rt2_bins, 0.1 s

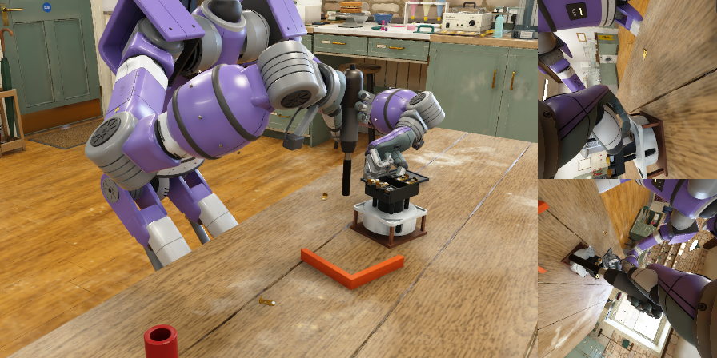R 553 -163 1037, 66 66 -34, -73 67 -11, 0, tips 64 97 79, 21 34 79, 6 30 68, -11 29 66. L 478 69 830, 43 -66 -61, 83 55 -1, 0, tips 17 -41 106, 19 -50 107, 6 -45 63, -10 -43 55. Base. Camera 883 -948 1254, -53 77 -36, 82 57 0

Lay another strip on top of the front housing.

0 130 115 128 128 128 128 255 128 128 128 128 128 128 128 128 128 128 128 128 124 130 128 134 133 141 255 128 129 128 128 127 128 128 128 128 128 128 128 128 128 128
